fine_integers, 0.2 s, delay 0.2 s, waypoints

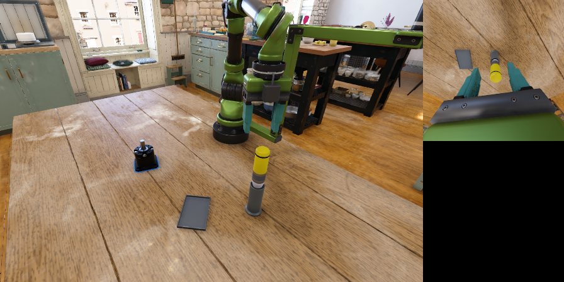R 219 331 253, 0 2 -100, -83 55 1, 60. Camera 601 621 494, -53 -67 -52, -79 61 1
21868,33063,25296,-14810,27587,234,6026

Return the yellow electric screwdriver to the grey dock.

done
